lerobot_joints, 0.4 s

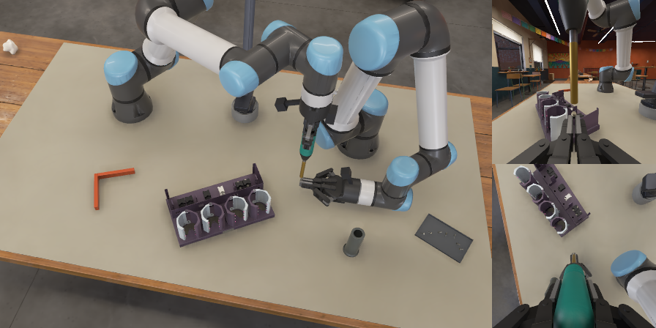R joints 55 32 48 80 90 -30, 360 241 1108, -1 -1 -100, -100 8 1, 36. L joints -41 13 139 62 41 0, 359 263 893, 0 -100 0, -100 0 0, 2. Camera 1122 219 2011, -58 -11 -81, -19 98 0
{"right_j1.pos": 55.0, "right_j2.pos": 32.4, "right_j3.pos": 47.8, "right_j4.pos": 80.1, "right_j5.pos": 89.9, "right_j6.pos": -30.3, "right_grip.pos": 42, "left_j1.pos": -41.1, "left_j2.pos": 12.8, "left_j3.pos": 138.8, "left_j4.pos": 61.5, "left_j5.pos": 41.0, "left_j6.pos": -0.1, "left_grip.pos": 2}

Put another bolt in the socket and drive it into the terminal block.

{"right_j1.pos": 54.9, "right_j2.pos": 32.3, "right_j3.pos": 48.3, "right_j4.pos": 80.5, "right_j5.pos": 89.8, "right_j6.pos": -30.3, "right_grip.pos": 31, "left_j1.pos": -41.1, "left_j2.pos": 12.6, "left_j3.pos": 139.0, "left_j4.pos": 61.6, "left_j5.pos": 41.0, "left_j6.pos": -0.1, "left_grip.pos": 0}
